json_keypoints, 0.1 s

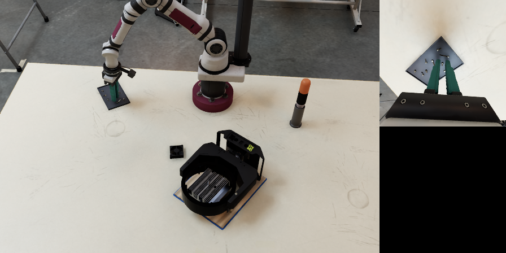R 50 -403 24, -2 -7 -100, 96 -26 0, 12. Camera 1338 30 1267, -68 -6 -73, -9 100 0
{"arm": {"points": [52.0, -394.7, 144.0, 34.0, -398.6, 24.4, 65.0, -407.0, 24.3]}}

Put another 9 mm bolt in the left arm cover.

{"arm": {"points": [51.9, -395.0, 138.1, 34.0, -398.6, 18.4, 65.0, -407.0, 18.3]}}
